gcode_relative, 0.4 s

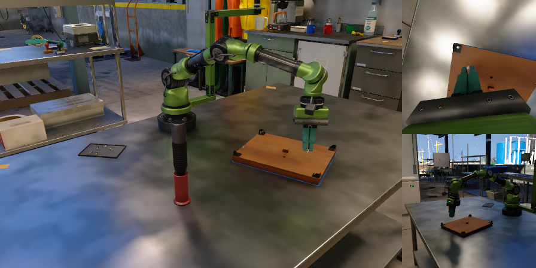R 594 78 96, 11 -11 -99, -76 -65 -1, 6. Camera 1079 -730 534, -71 57 -40, 63 78 -2

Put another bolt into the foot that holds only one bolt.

G91 G1 X27.5 Y5.5 Z-28.8 A-10.3 B-8.7 C2.7 S0.0
